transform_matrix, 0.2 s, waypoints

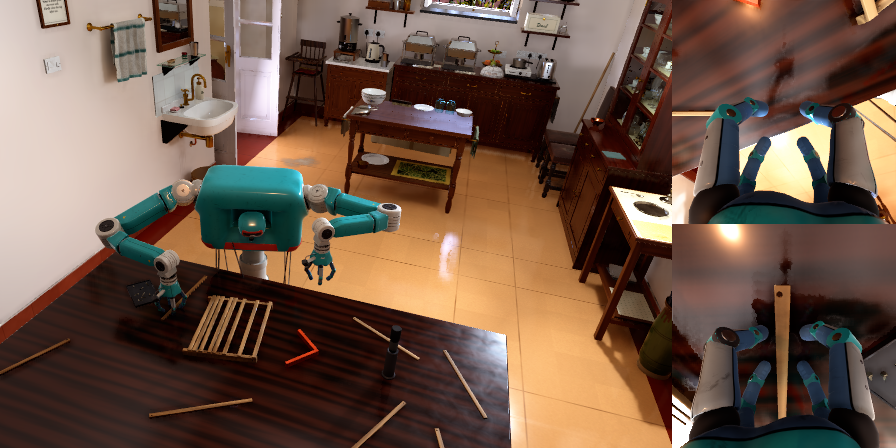R 367 -280 773, 0 1 -100, -92 -40 -1, 50, tips 0 -31 123, 32 0 123, 0 32 123, -32 0 123. L 348 283 928, 0 1 -100, 0 -100 -1, 49, tips 0 32 123, 31 0 123, 0 -31 123, -31 0 123. Base. Camera 1946 164 2069, -87 9 -49, 5 100 8
right matrix: 0.402 -0.916 0.001 0.367 -0.916 -0.402 0.011 -0.280 -0.010 -0.005 -1.000 0.773; gripper: 0.050; thumb: 0.000 -0.031 0.123; index: 0.032 0.000 0.123; middle: 0.000 0.032 0.123; ring: -0.032 0.000 0.123
left matrix: 1.000 -0.001 0.002 0.348 -0.001 -1.000 0.007 0.283 0.002 -0.007 -1.000 0.928; gripper: 0.049; thumb: 0.000 0.032 0.123; index: 0.031 0.000 0.123; middle: 0.000 -0.031 0.123; ring: -0.031 0.000 0.123
base: 0.000 0.000 0.000

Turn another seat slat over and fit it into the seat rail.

right matrix: 0.403 -0.915 0.001 0.367 -0.915 -0.403 0.012 -0.280 -0.010 -0.006 -1.000 0.771; gripper: 0.030; thumb: 0.000 -0.020 0.123; index: 0.021 0.000 0.123; middle: 0.000 0.021 0.123; ring: -0.021 0.000 0.123
left matrix: 1.000 -0.001 0.002 0.349 -0.001 -1.000 0.007 0.283 0.002 -0.007 -1.000 0.928; index: 0.032 0.000 0.123
